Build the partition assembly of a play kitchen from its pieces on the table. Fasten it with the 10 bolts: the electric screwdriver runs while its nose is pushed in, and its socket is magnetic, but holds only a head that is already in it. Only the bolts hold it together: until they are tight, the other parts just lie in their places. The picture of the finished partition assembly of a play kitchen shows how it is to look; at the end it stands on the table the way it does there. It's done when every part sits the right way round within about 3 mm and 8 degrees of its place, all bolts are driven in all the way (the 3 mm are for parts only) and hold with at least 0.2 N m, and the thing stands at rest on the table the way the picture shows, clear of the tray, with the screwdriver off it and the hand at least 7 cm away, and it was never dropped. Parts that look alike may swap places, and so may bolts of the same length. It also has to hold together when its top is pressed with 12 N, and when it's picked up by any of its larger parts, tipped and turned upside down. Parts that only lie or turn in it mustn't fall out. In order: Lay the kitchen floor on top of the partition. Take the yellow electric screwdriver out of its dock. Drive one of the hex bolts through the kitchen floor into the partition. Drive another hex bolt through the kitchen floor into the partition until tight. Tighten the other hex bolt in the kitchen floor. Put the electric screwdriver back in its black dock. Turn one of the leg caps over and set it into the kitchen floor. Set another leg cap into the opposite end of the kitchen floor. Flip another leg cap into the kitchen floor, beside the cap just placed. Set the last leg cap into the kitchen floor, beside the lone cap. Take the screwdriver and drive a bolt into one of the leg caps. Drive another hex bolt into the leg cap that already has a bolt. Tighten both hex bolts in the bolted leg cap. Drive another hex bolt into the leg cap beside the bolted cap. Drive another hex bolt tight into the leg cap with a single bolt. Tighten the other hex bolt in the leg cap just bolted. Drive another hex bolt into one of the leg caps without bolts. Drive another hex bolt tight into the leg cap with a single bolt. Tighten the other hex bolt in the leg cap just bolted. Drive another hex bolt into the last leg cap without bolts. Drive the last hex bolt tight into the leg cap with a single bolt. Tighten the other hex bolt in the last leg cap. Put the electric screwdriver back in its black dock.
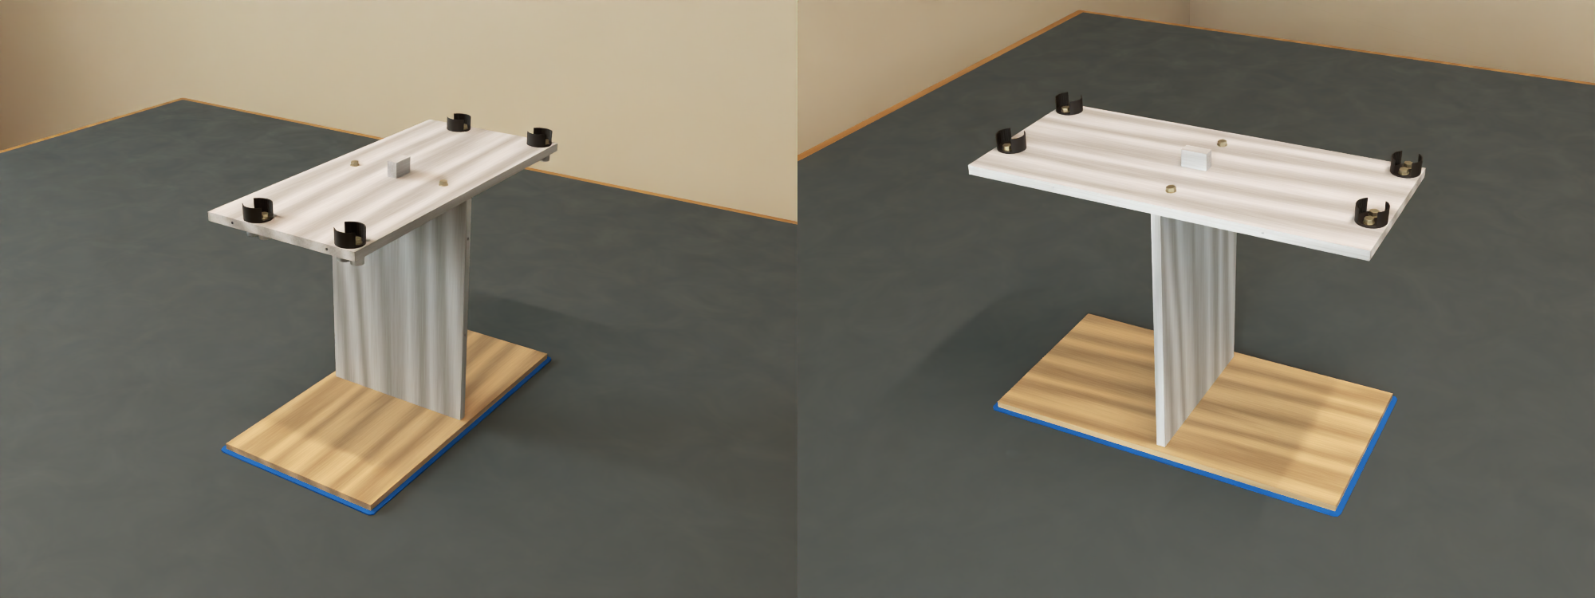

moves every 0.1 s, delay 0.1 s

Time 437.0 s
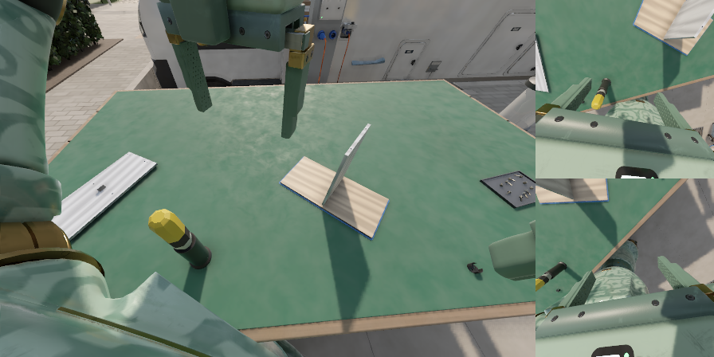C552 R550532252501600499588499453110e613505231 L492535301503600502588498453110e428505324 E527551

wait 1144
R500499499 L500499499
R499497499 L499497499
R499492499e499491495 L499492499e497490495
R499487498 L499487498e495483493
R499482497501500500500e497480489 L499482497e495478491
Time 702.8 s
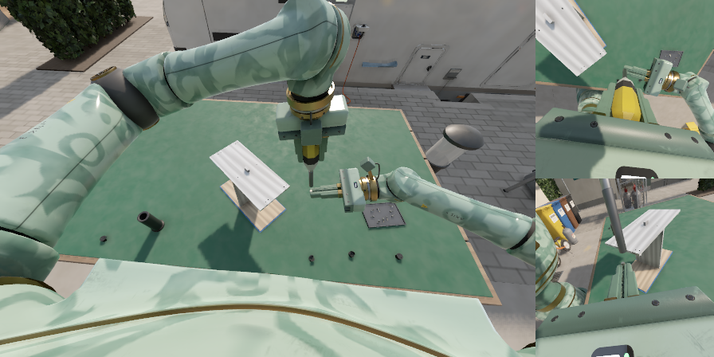C557 R530616314406533509510501600002e624574255 L523580315522597502597478491033e442546318 E505557

L501505498
L500503498
L499502499
L499503500
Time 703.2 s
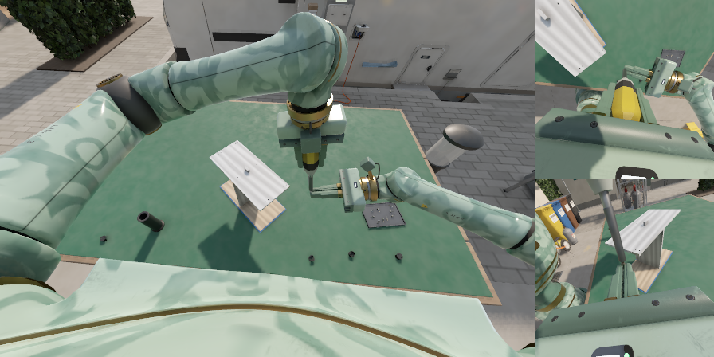C557 R530616314406533509510501600002e624574255 L523583313522597502597478491033e442549317 E505557

L500502500
L501501500
L502501500
L502502499
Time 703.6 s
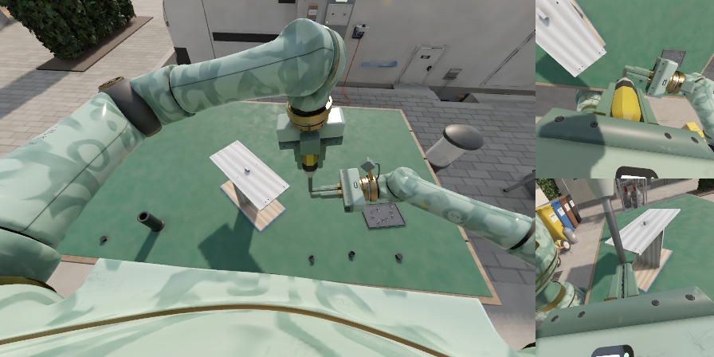C557 R530616314406534509510501600002e624574255 L523584314522597501597478491033e442549317 E505557

L502503499
L502504498
L501504498e501509498
L500504498
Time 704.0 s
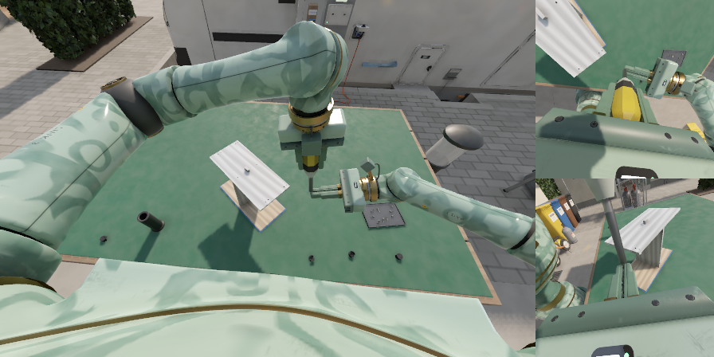C557 R531616314406534509510501600001e624574255 L524585314522598502597478491033e443551317 E505557

hold
L499503499
hold
hold
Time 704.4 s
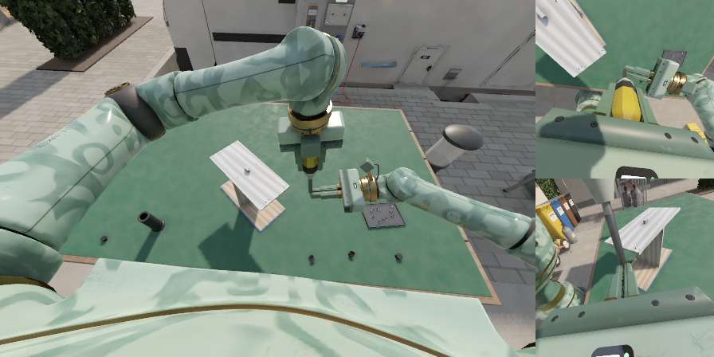C557 R531616314406534509510501599001e624574255 L524586313522597502597478491033e443552317 E505557

R499497499
hold
L500500499
L500498499
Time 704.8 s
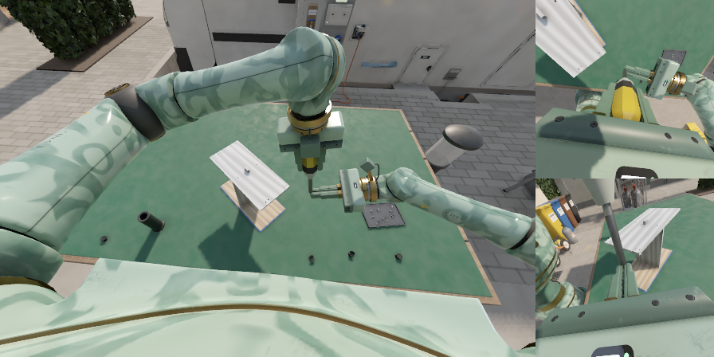C557 R531616314406534509510501599002e624574255 L524586313522597502597478491033e443552317 E505557

L500498499
hold
L500500499
hold
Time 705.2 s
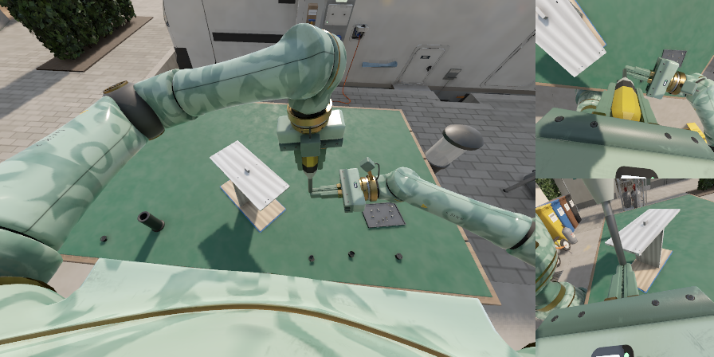C557 R530616314406534509510501600001e624574255 L524585313522597502597478491033e443551317 E505557

hold
hold
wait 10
R500499500500500500514
R499499500500500500508
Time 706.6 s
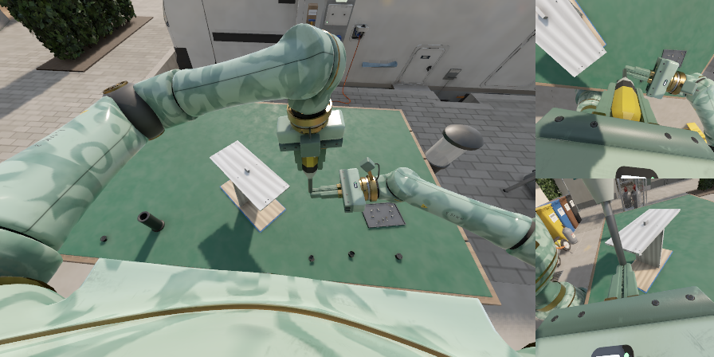C557 R530616314406534509510501600001e624574255 L524585313522597502597478491033e443551317 E505557

hold
R500500499
hold
L501498499
L500497499
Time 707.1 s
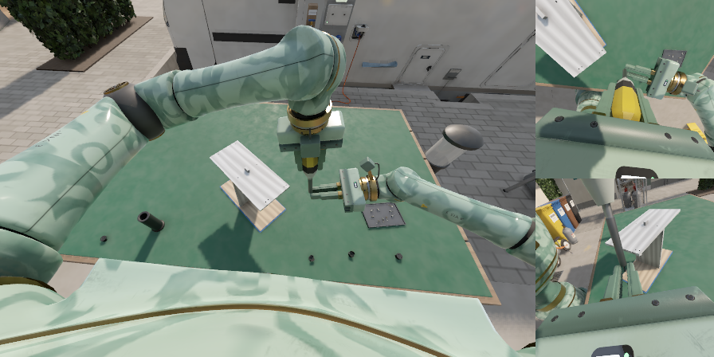C557 R530616314406534509510501600010e624574255 L524585313522597502597478491033e443551317 E505557

R501499500 L499494500
R504498499 L497490502
R511498499500501499500 L491488507500500501500
R518498499498501498500 L484488513500500502500
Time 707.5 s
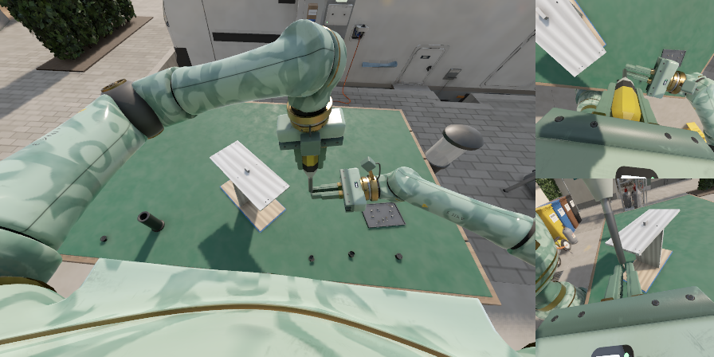C557 R531616314406534509510501600008e624574255 L523584314522597502597478491033e442550317 E505557

R526503501495502495500 L476490521500500504500
R533510502491504490500 L468495529501500505500
R539519504487506485500 L464498535501500506500e478496500
R542526507483509481500e507480505 L462500538501500507500
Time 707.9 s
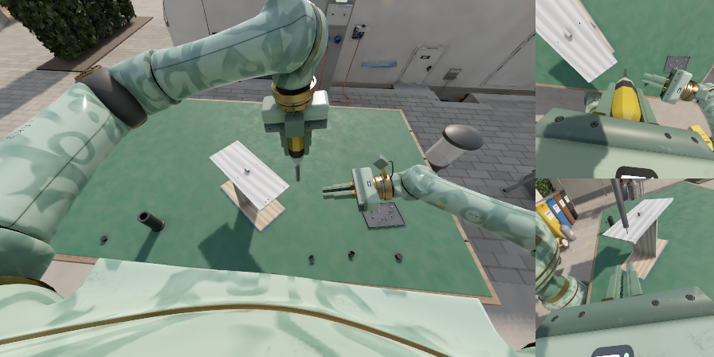C557 R544618314411544509515509598008e629567252 L512580324516599502598484491033e433545318 E505557

R545530509482511479500 L464501539501500508500
R548530509482512478500 L465501540501500507500
R549530508483513478500 L470502535501500506500
R548529508484515477500 L475504528501500505500
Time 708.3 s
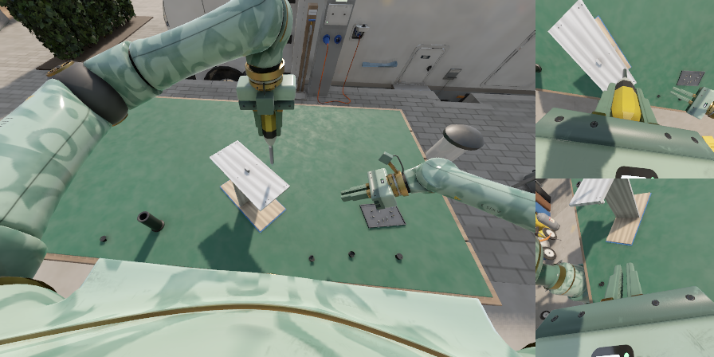C557 R560629317426567508533525591008e630562254 L499581338508600502599493490033e428544317 E505557

R548529507486516477500 L483505519501500504500
R550529507487517476500 L490505509
R551528507489518476500e496495513 L496503502501500501500
R549528507490519476500
